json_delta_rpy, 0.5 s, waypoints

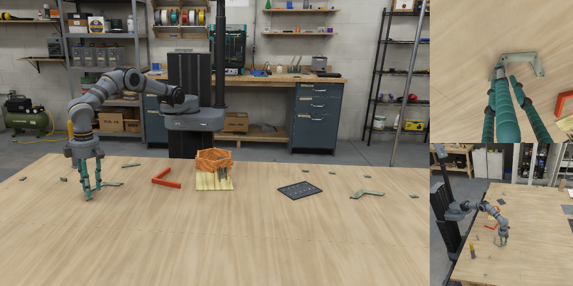R 646 -256 32, 0 0 -100, -98 -20 0, 41. Base. Camera 1676 307 595, -94 -9 -33, -10 100 0

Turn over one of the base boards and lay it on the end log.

{"arm": {"position": {"x": 29.4, "y": 6.3, "z": -16.0}, "rotation": {"roll": 0.0, "pitch": -0.1, "yaw": 19.8}}, "base": {"forward": 0.0, "left": 0.2, "turn_left": 0.0}}
